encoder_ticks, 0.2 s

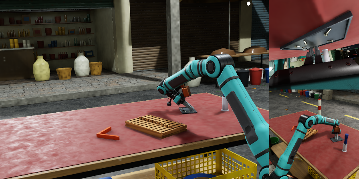R joints 4 34 79 -33 107 141, 818 -165 21, -62 -48 -62, 61 -79 0, 6. Base. Camera -666 1140 532, 85 -50 -19, -52 -85 -5
2089,2439,2952,1669,3260,3650,6,0,0,2048

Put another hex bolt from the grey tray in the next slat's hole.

2076,2395,2985,1684,3213,3630,5,0,0,2048
